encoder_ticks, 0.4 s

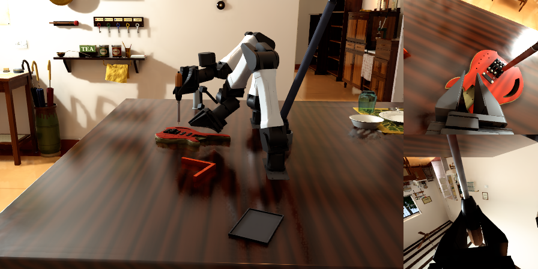R joints 31 -7 136 -34 74 -3, 424 -30 955, 68 73 -9, -74 68 -2, 27. L joints 65 20 114 34 143 -106, 361 33 847, 78 23 -59, 27 -96 -2, 24. Camera 263 1599 1262, 4 -96 -28, -100 -4 1
2398,1972,3590,1665,2885,2018,27,2791,2279,3346,2436,3676,847,24

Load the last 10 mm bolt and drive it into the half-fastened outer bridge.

2393,1978,3611,1640,2887,2016,17,2791,2279,3346,2436,3676,847,24
